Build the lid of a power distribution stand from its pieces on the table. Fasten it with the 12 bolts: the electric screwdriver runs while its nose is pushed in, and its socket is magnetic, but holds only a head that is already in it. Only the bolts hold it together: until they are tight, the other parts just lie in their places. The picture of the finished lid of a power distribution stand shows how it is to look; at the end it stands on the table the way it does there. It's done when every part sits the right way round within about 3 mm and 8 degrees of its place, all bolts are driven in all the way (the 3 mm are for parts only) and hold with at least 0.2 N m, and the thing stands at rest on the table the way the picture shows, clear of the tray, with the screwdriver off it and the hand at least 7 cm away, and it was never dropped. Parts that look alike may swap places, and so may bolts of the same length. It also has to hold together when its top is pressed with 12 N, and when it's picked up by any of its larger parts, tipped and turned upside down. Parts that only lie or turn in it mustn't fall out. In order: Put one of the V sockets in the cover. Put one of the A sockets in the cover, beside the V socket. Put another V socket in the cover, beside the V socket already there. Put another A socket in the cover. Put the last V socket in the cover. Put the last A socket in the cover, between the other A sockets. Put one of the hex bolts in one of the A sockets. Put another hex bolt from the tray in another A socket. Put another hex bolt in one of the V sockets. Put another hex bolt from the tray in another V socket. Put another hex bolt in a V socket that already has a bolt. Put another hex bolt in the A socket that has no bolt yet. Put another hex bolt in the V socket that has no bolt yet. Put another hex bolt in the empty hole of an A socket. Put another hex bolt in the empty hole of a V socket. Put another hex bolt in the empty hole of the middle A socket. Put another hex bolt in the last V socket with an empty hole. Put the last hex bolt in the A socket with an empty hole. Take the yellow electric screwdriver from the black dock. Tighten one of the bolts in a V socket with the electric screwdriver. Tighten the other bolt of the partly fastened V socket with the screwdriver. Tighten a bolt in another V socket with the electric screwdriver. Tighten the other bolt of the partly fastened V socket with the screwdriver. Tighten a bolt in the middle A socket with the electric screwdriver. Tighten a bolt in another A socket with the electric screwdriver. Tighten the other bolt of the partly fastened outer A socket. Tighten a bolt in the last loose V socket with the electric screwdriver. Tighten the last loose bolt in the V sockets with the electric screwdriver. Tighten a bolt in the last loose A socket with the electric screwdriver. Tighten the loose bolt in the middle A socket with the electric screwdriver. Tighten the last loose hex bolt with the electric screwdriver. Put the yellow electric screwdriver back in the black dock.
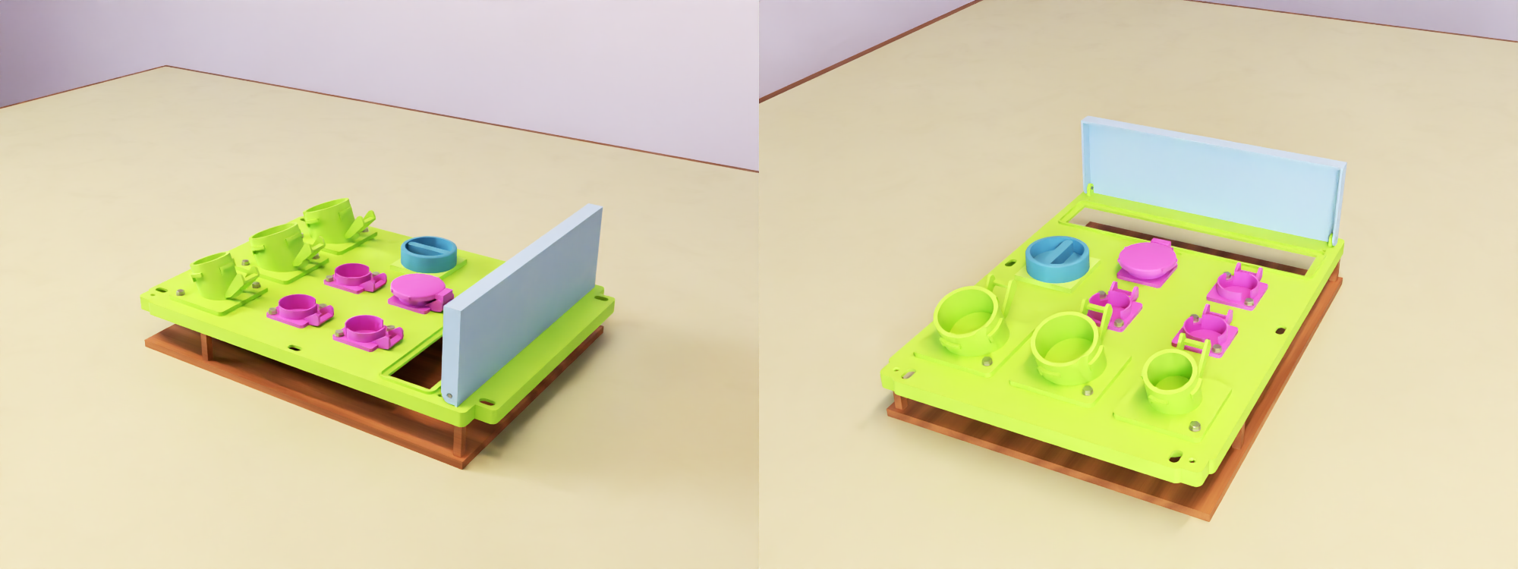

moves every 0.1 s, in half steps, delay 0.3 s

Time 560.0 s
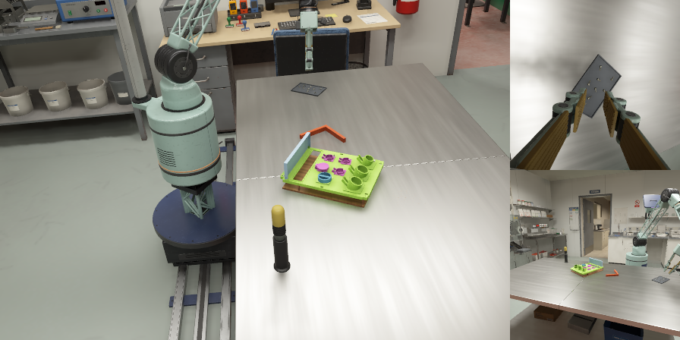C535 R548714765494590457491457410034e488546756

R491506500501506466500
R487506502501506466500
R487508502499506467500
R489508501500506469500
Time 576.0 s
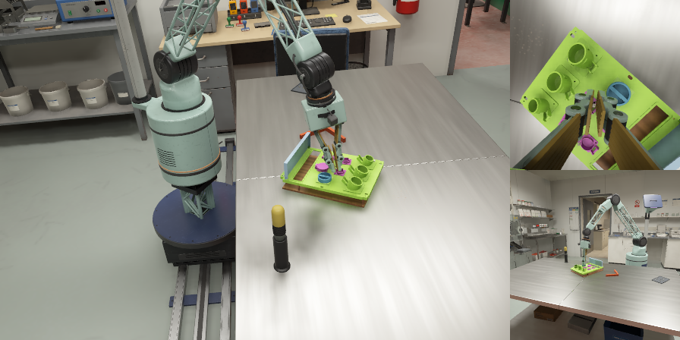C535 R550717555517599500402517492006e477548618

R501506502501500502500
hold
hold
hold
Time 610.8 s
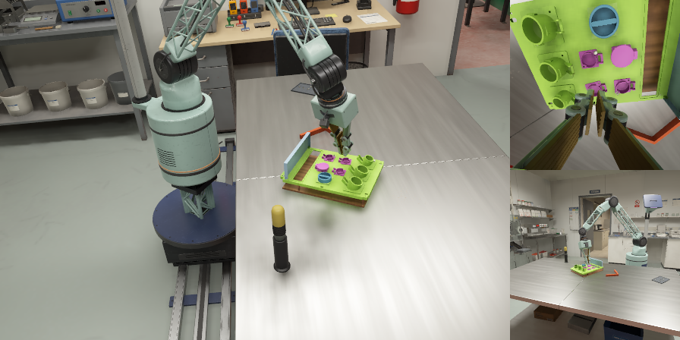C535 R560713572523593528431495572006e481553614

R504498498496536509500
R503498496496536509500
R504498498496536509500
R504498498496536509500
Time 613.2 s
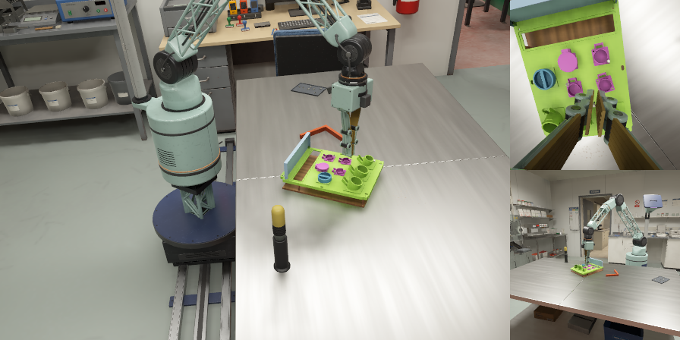C535 R561712570498599490574508567006e492551630

R501504497497534508500
R498504496497534508500
R498502496497534508500
R499502498497534508500
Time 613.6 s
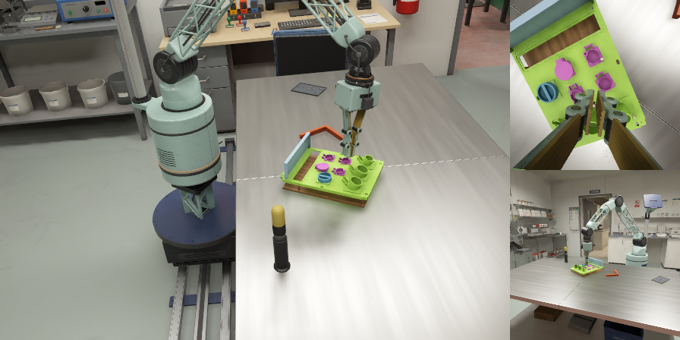C535 R561712570489599489588515545006e497555630

R500504496497534508500
R498506496497532508500
R498506496496526506500
R496508496498520505500
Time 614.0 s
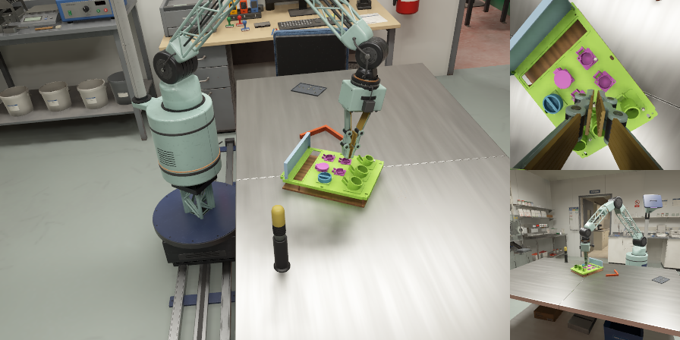C535 R561713570482598491596520521006e500559628

R494512492499512503500
R492520488
R494522487
R495518489
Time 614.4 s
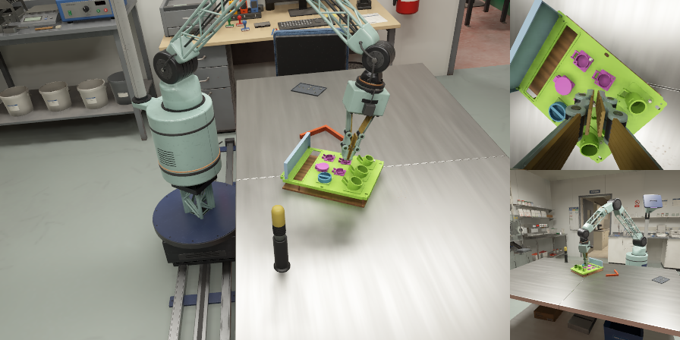C535 R561714570476597493597525503006e504563626

R496510493
R497508495
R496506497
hold
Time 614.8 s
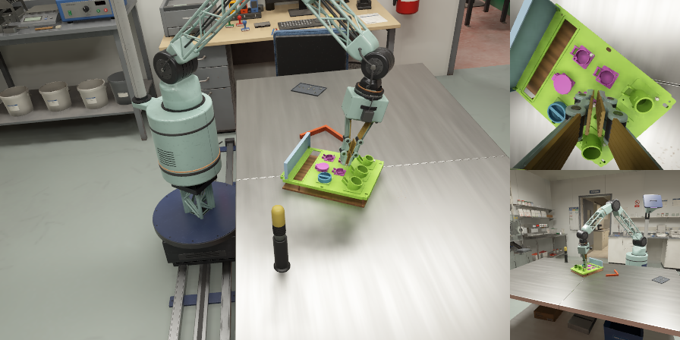C535 R559718567476597493597525503006e504565624

hold
hold
hold
hold
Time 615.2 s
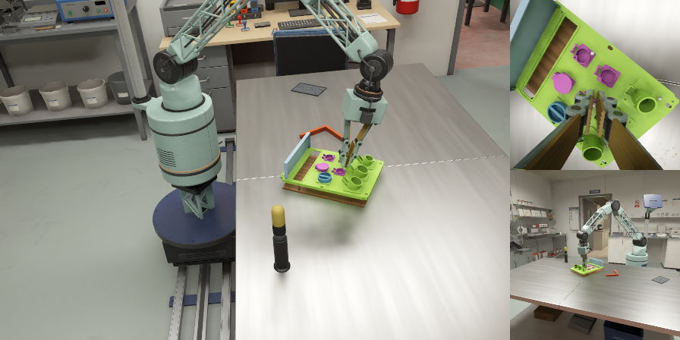C535 R559719567476597493597524503006e504566623

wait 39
R500504500
R499508498
R499510498
hold
R502502499
R502502499499500498500
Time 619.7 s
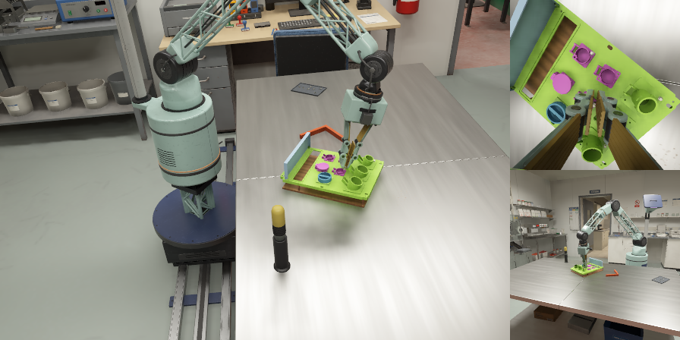C535 R559720566476597493597525503006e505566623

R502502499498500496500
R500500500496500496500
R501500502496498496500
R501502502497498495500
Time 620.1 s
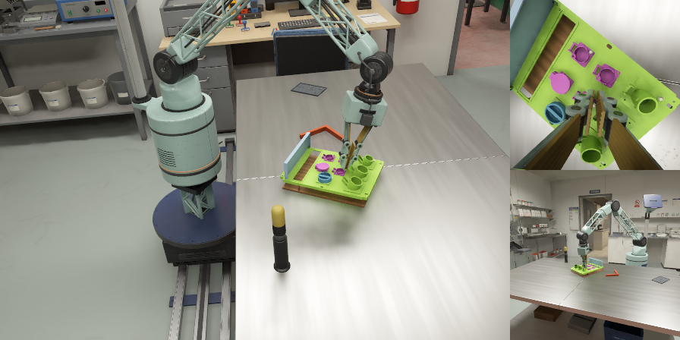C535 R559721566476597493597524503006e505567623

R501502502496500496500
R501502502496500496500
R499502503494498496500
R497502504495498494500
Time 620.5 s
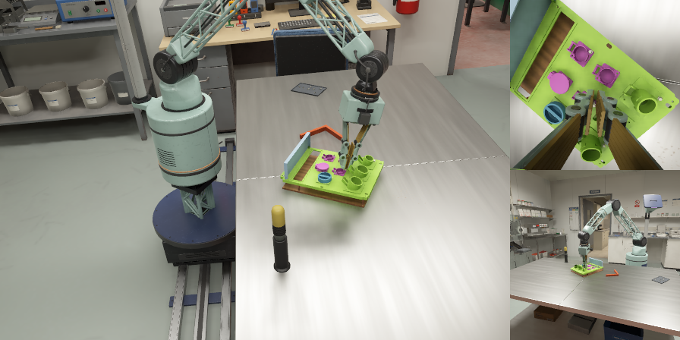C535 R559721566480597490598520503006e503564624

R499502503496498496500
hold
R500500500500500500500
hold
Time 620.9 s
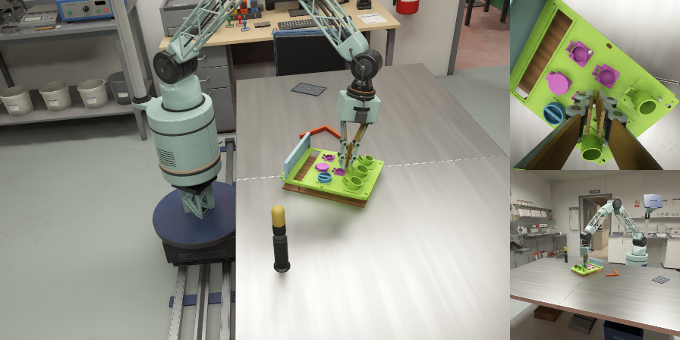C535 R558722567484598486599517503005e502561626

R500500500
hold
hold
hold
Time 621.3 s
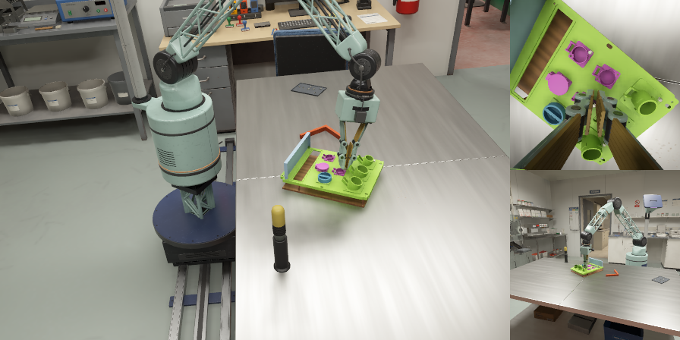C535 R558722567484598485599517503005e501561626

hold
hold
R500500500500500500514
R500500500500500500504
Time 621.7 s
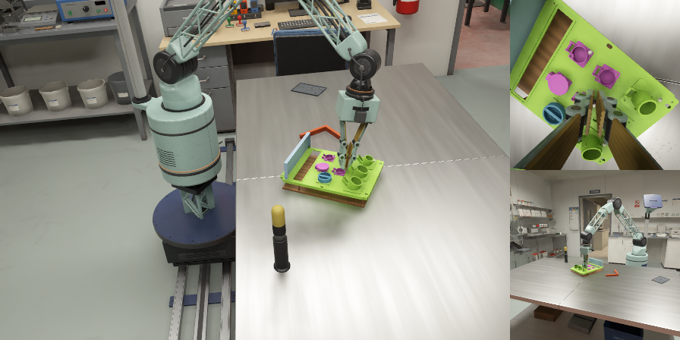C535 R558722567484598485599517503005e501561626

hold
hold
hold
hold
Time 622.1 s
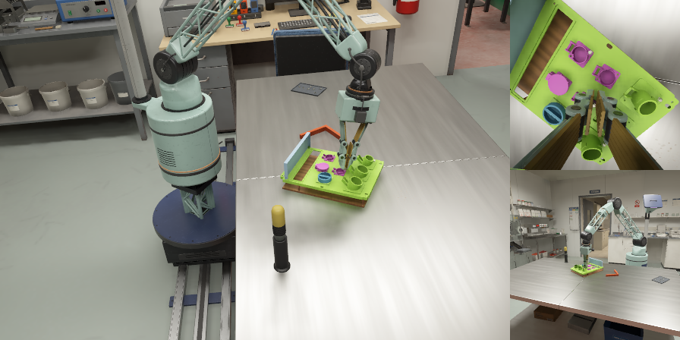C535 R558722567484598485599517503010e501561626

hold
hold
hold
hold
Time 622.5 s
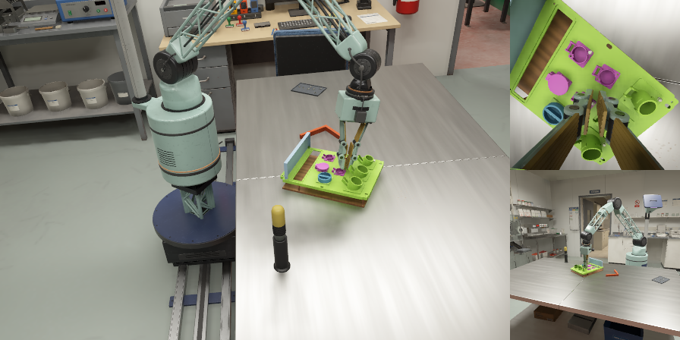C535 R558722567484598485599517503010e501561626

hold
hold
hold
hold
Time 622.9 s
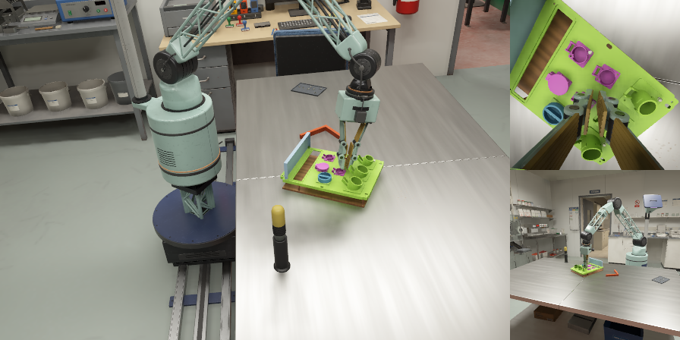C535 R558722567484598485599517503010e501561626

hold
hold
hold
hold
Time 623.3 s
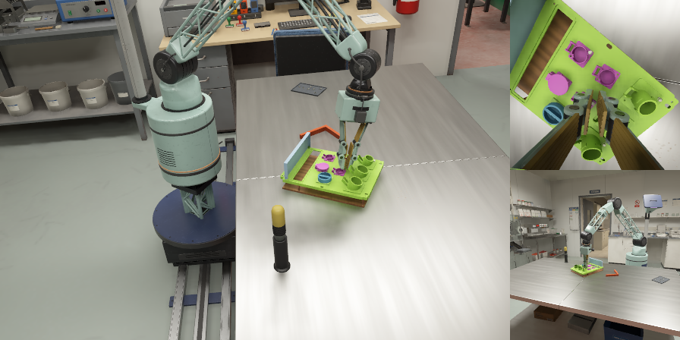C535 R558722567484598485599517503010e501561626

hold
hold
hold
hold
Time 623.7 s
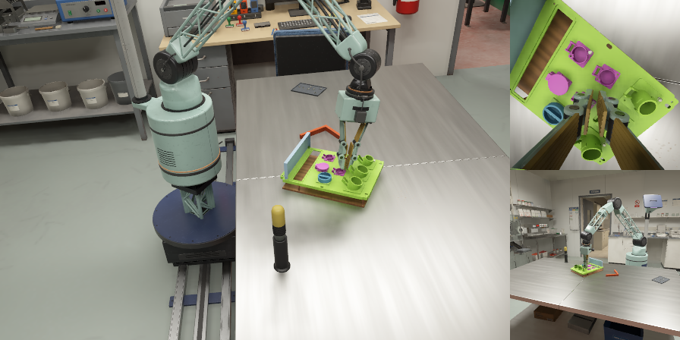C535 R558722567484598485599517503010e501561626

hold
hold
hold
hold
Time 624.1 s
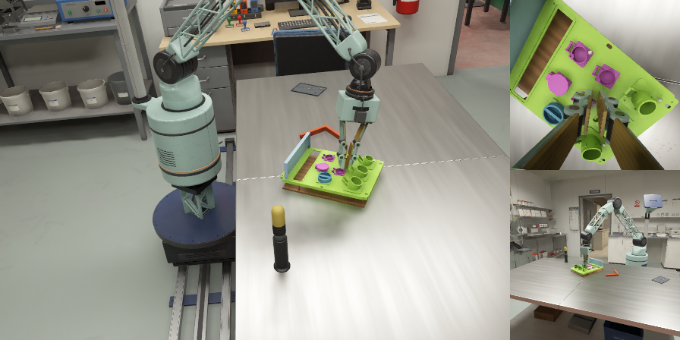C535 R558722567484598485599517503010e501561626

hold
hold
hold
hold
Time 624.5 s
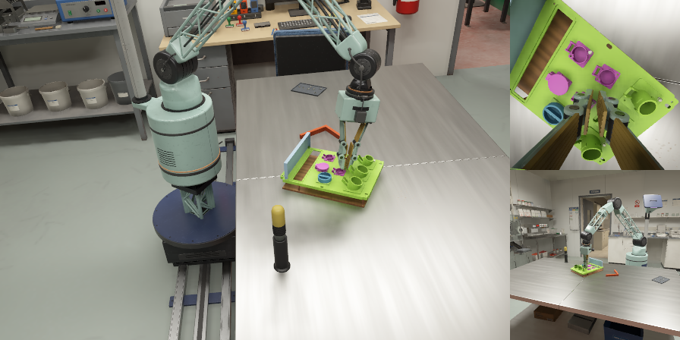C535 R558722567484598485599517503010e501561626

hold
hold
hold
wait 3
R500498500
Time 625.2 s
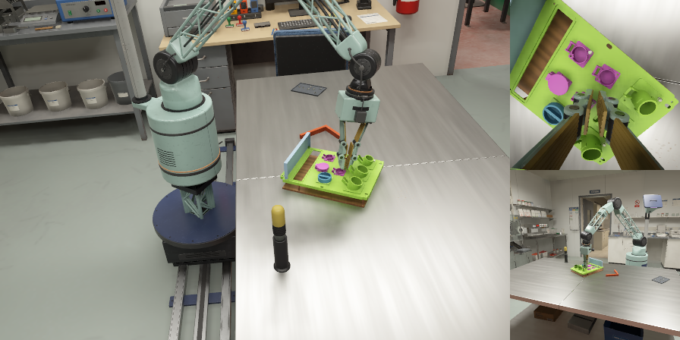C535 R558722567484598485599517503010e501561626

R501494502
R500488504
R502484508
R500478509500500500526
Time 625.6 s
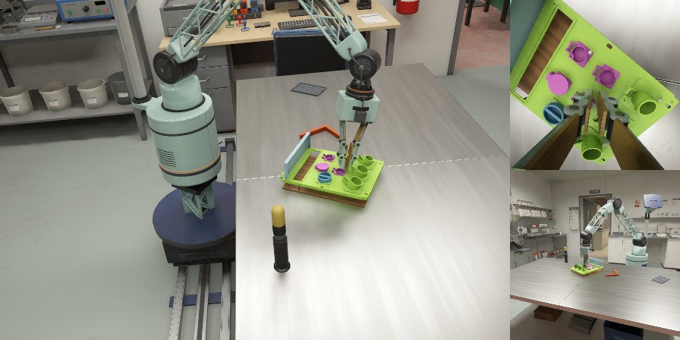C535 R558722567484598485599517503010e501561626

R501476511500498500500
R500478509503490501500
R500484509506476499500
R500488509510468497500
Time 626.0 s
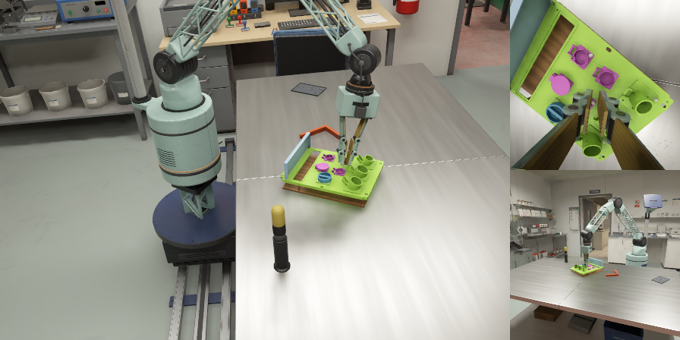C535 R559718569484598485599517503019e500559628

R498488510510464497500
R498490510510464497500
R498492510510464497500
R497492508508464498500
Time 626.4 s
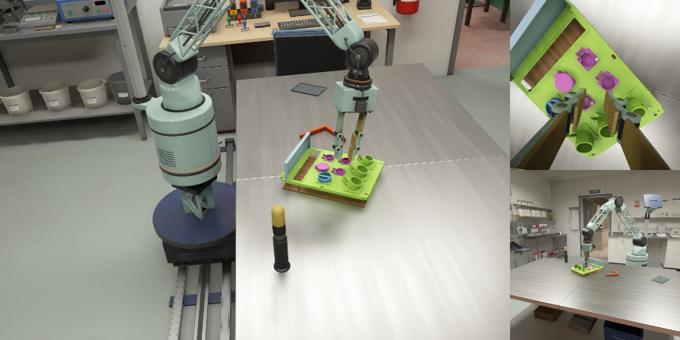C535 R558714570488598487597515521036e497555630

R499494507508464498500
R498494510508464498500
R500494509507464496500
R500494509507464496500
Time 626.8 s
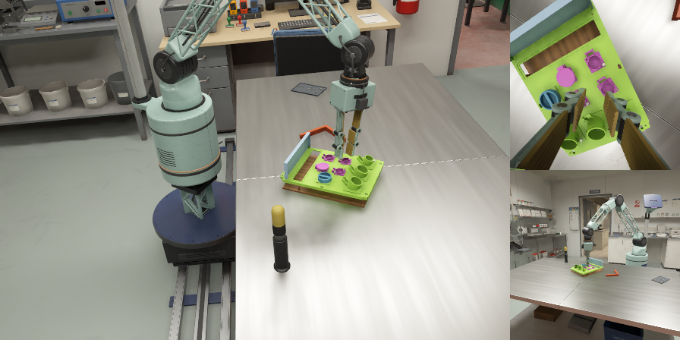C535 R558713572492599490588512547036e494553630

R500494509507464496500
R498496510507464496500
R497494513504464496500
R497492513504466496500
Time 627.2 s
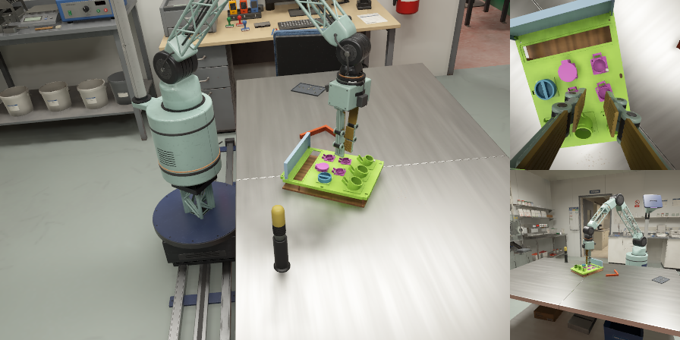C535 R558711573497600493572507569036e492551631

R500496513504466496500
R500502509505466497500
R499506507505470497500
R500512504504480498500
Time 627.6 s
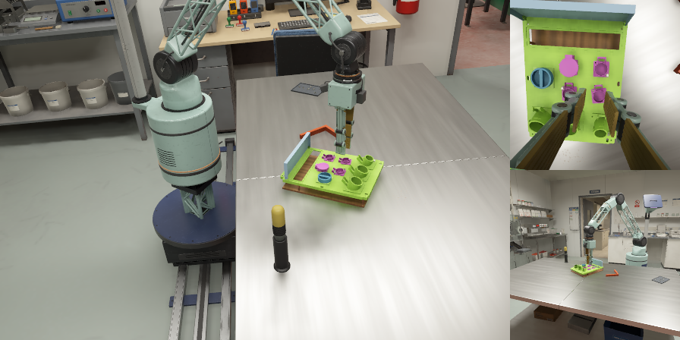C535 R558710575501600496552503585036e489548631

R499520503502490499500
R500520500502496499500
hold
hold
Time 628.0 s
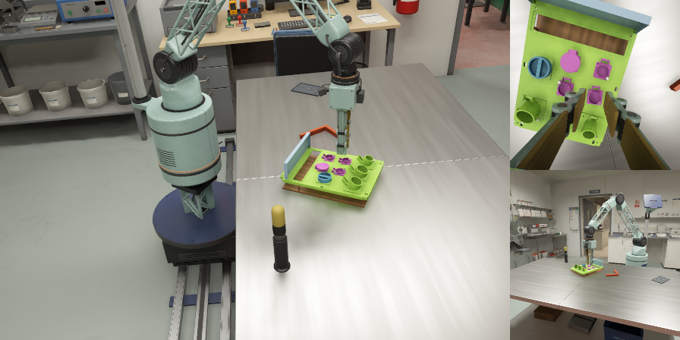C535 R558712576503600499535500594036e489548631

hold
hold
hold
hold
hold
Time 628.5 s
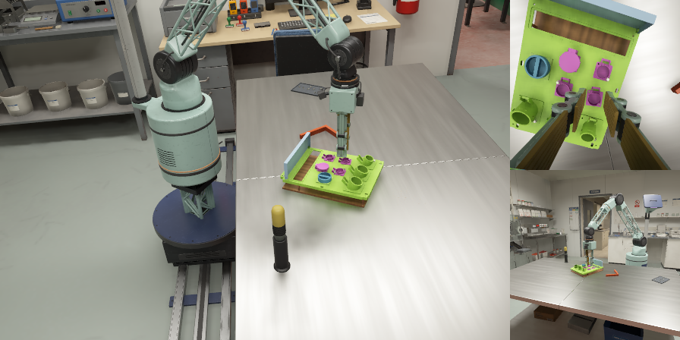C535 R558714576503600500534499594036e489549630

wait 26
R500504500
R500506500
R500510500
R500514500
R500520500
R500520500
R500518500
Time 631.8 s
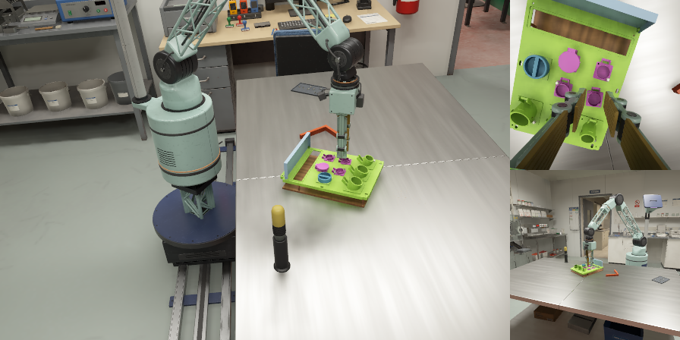C535 R558715576503600500534499594036e490550629

R500516500
R501514502
R501510502
R499508503
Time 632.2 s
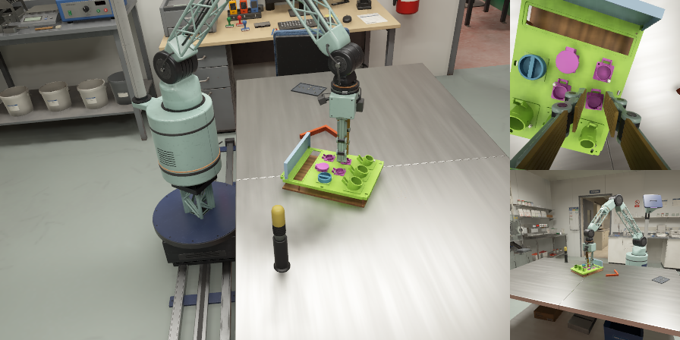C535 R558719576503600500534499594036e492552628

R498506501
hold
hold
R500500500500500500482
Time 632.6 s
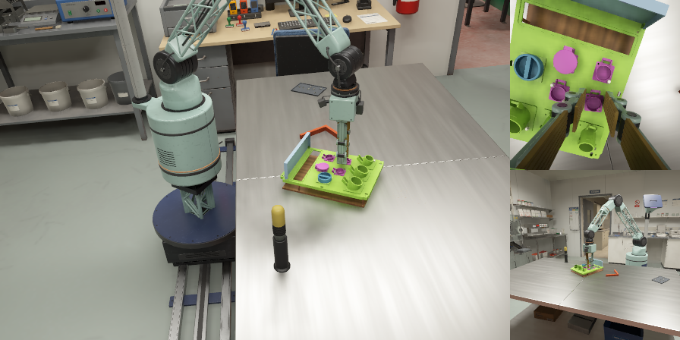C535 R558722577503600500534499594036e493553627

hold
hold
hold
hold
R501500502500504500500
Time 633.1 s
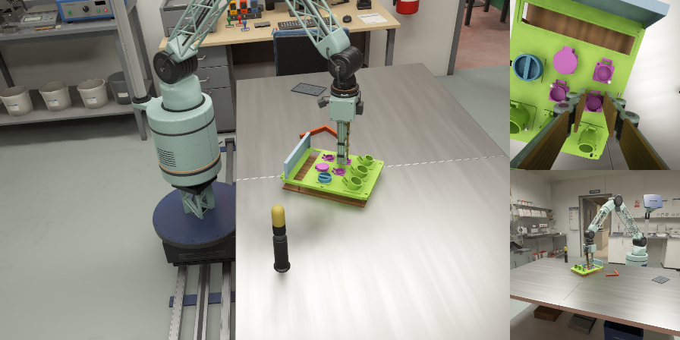C535 R558722576503600499534499594029e493553627

R501500502500508500500
R501500502500510500500
R501502502500510500500
R501502502500510500500
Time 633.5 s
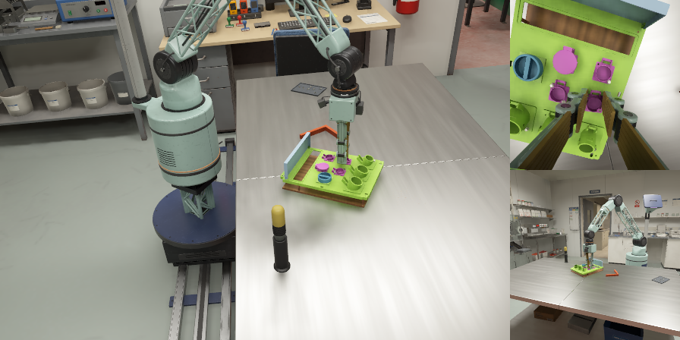C535 R558722577503600499535499594028e493553627

R501502502500510500500
R501502502500510500500
R501502502500510500500
hold
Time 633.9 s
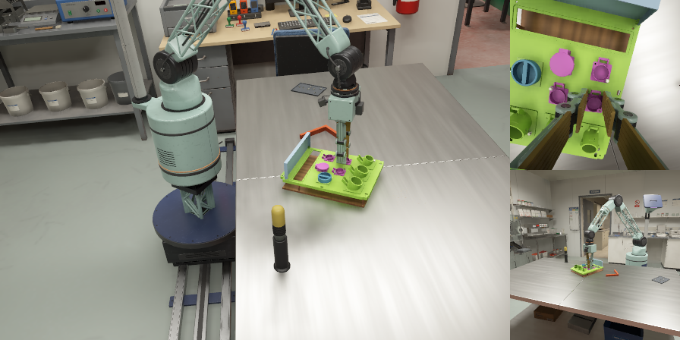C535 R558722577503600499542500591028e493553628

hold
hold
hold
hold
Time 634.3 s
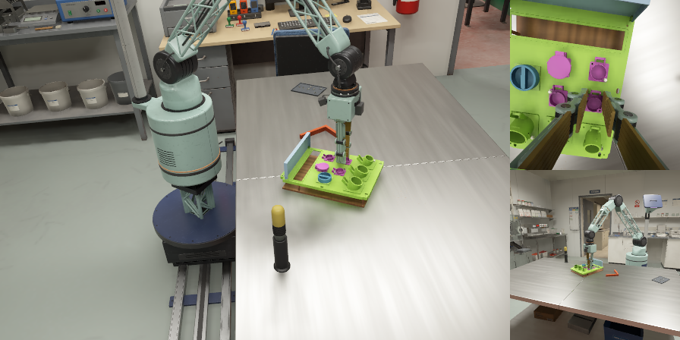C535 R558722577503600498548500588028e493553628

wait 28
R500502500500500500515
R500502500500500500505
hold
hold
hold
hold
hold
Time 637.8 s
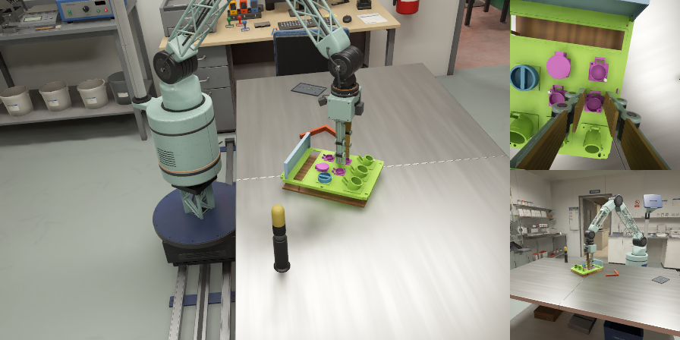C535 R558722577503600498548500588043e493553628

R500494500
R500488500
R500480500
R500474500500500500478
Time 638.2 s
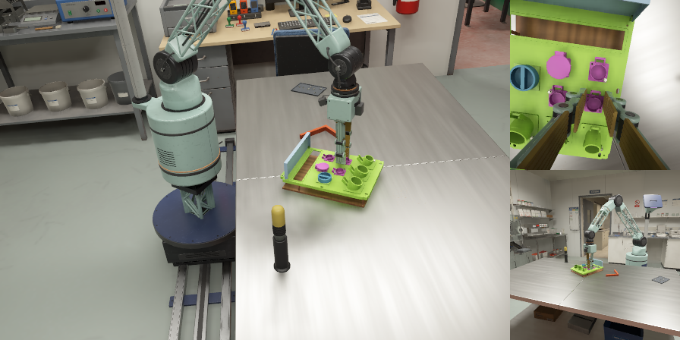C535 R558722577503600498548500588033e493553628

R501468502
R500464509501498502500
R500458536504498507500
R499452570504496512500
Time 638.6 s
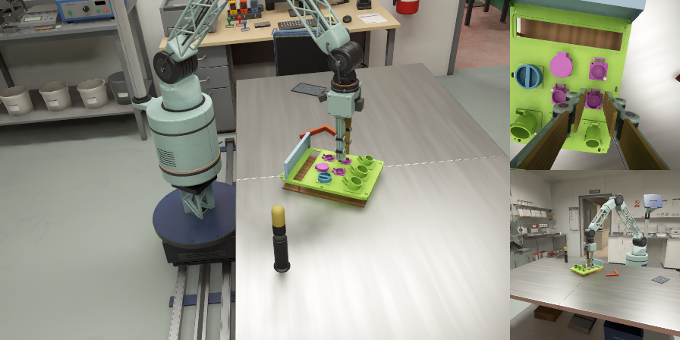C535 R558717577503600498548500588033e491551629

R501462596503494514500
R503478610503494514500
R504490616505494515500
R502492617506492517500
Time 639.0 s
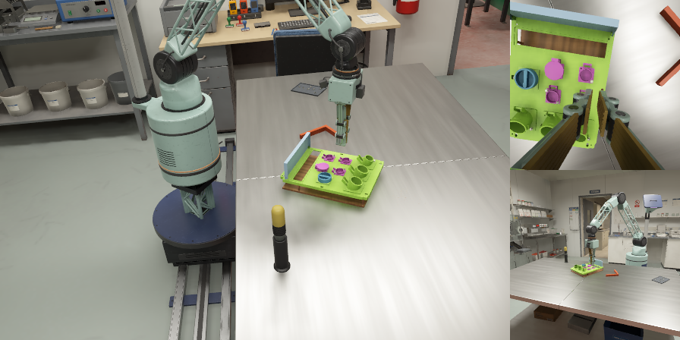C535 R558708587499600500546501589011e489546635

R501496614507492519500
R501498614508492521500
R502500613508492521500
R506504615508492521500
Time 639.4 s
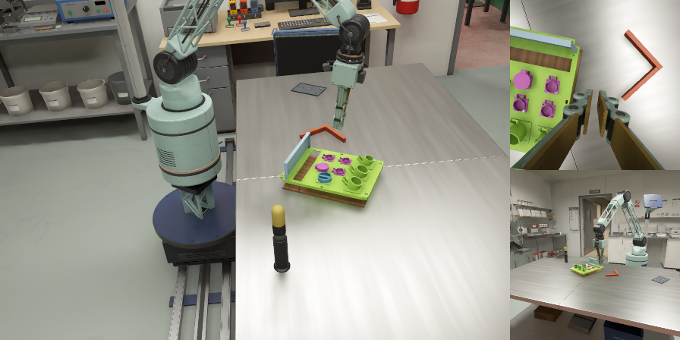C535 R558706610489599501541504591011e493543648

R504506616509494522500
R501508615509492522500
R500508616509492522500
R498510617509492522500
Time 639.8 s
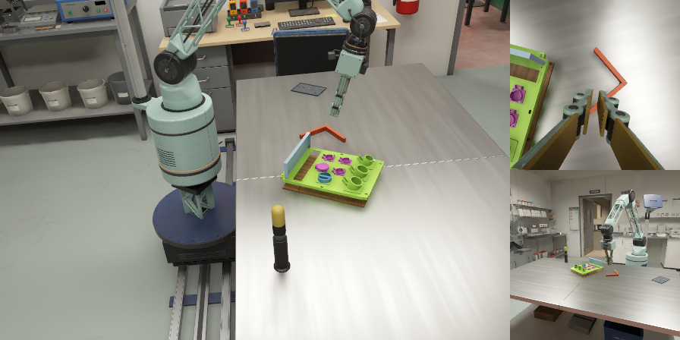C535 R559705634475597502535507593011e500545659

R501510615509492522500
R501506614509492522500
R504506612509492522500
R506510611509494522500
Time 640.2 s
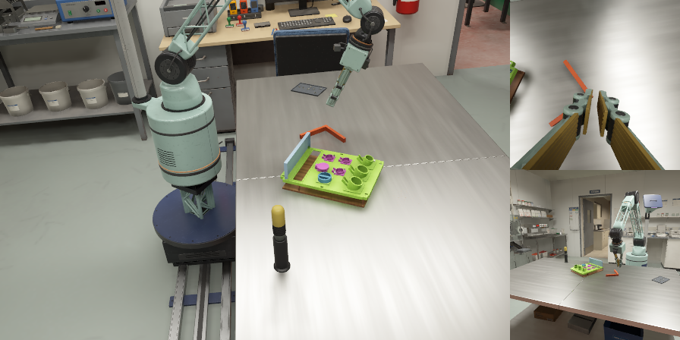C535 R559707658461592504528508596011e509550671

R505512614509494522500
R501512614509494522500
R501512615508492521500
R502514613508492521500
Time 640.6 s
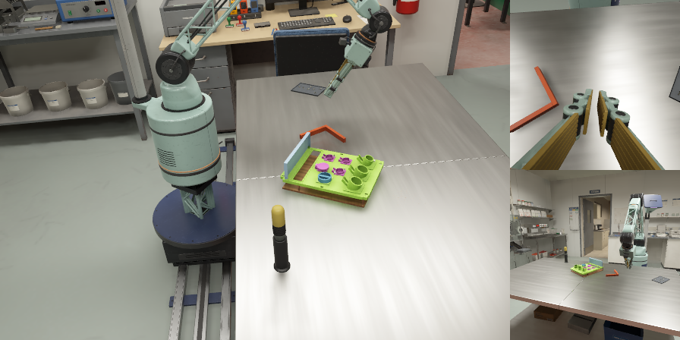C535 R560707680448585504521508597011e519557684

R503514614508494521500
R501516614508496521500
R498518613509496518500
R496518609508496516500
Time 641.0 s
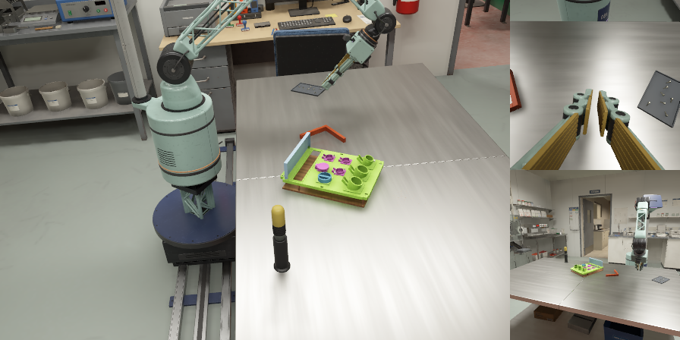C535 R561709704436577503513507599011e529567698

R500522607506496517500
R504528607506496517500
R504542603505496515500
R500550589506498513500
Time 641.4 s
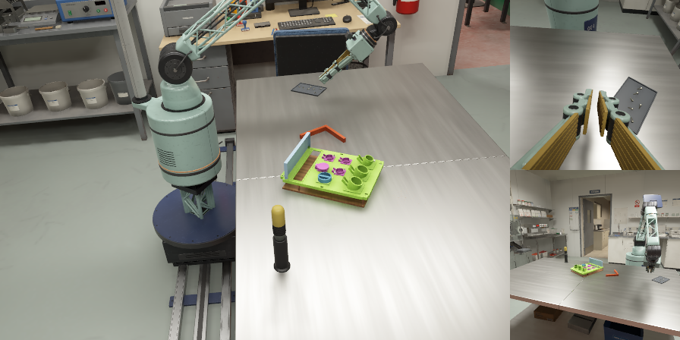C535 R561712726427569502507505600011e536579712

R498554559504500509500
R496548529504502504500
R498538510
R499528503
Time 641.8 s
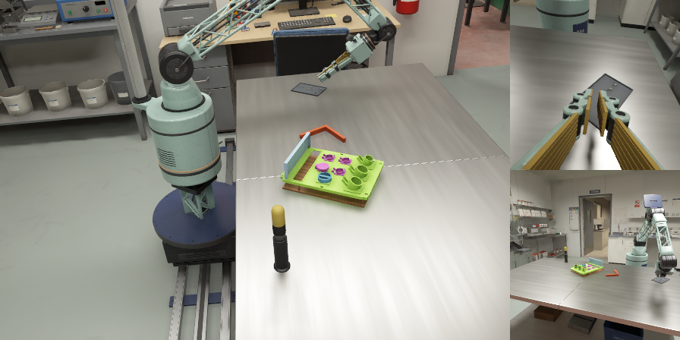C535 R562721746421561500502504600011e542594726

R500520500502502499500
R500514500
R501510502
R500508500
